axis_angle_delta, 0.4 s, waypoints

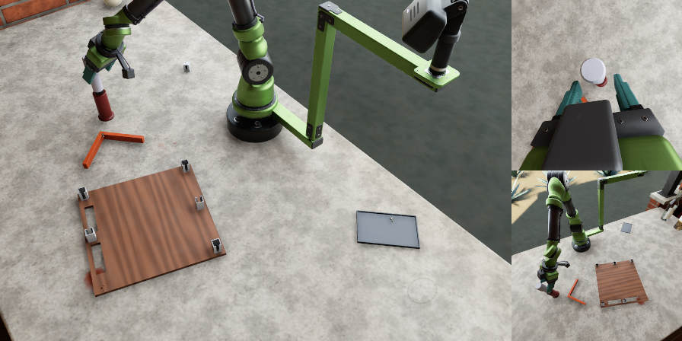R 333 -286 175, 20 -54 -82, -94 -34 -1, 62. Camera 659 857 970, -41 -54 -74, -79 61 0

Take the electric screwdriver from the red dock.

position: 0.1 -0.2 -0.1; rotation: -0.35 0.26 0.90 0.2
